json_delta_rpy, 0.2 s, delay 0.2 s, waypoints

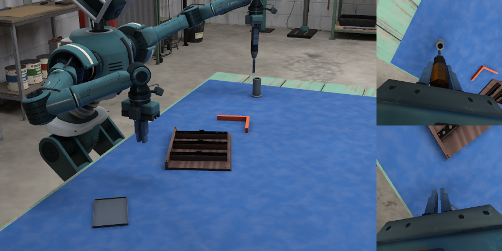R 375 -330 130, 0 1 -100, 100 -5 0, 9. L 464 576 259, -1 -1 -100, 42 -91 1, 32. Base. Camera 1099 -1607 747, -38 85 -37, 92 40 -1

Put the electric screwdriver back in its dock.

{"right": {"position": {"x": 0.1, "y": -0.6, "z": -0.8}}, "left": {"position": {"x": 13.4, "y": 6.5, "z": -17.7}, "rotation": {"roll": 0.1, "pitch": 0.0, "yaw": -0.2}, "grip": 0.00}, "base": {"forward": -0.1, "left": -0.2, "turn_left": 0.0}}
